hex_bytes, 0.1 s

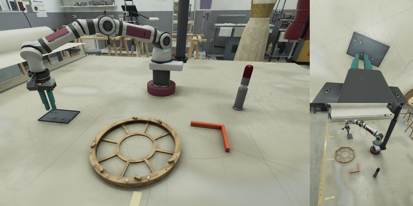R -458 359 602, -11 99 10, 99 10 13, 14. Camera 418, 0 49 87, 100 1 0

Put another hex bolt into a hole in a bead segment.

8597D682E7CA805902D31
